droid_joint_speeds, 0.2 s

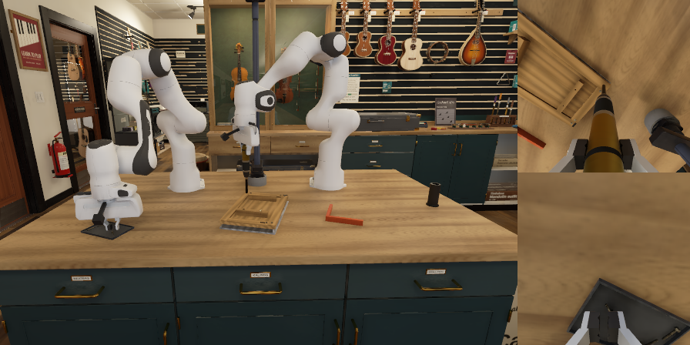R joints -24 29 8 130 -11 22 -13, 569 -492 37, 0 0 -100, 11 -99 0, 8. L joints 32 -9 34 145 8 43 -5, 244 -50 225, 0 0 -100, -91 -41 0, 31. Camera 1476 -18 463, -97 2 -26, 2 100 -1

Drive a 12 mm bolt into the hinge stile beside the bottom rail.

[-0.10, 0.02, 0.07, 0.00, -0.18, -0.01, -0.49, 0.89, 0.00, -0.01, 0.00, 0.01, 0.01, 0.00, -0.01, 1.00]
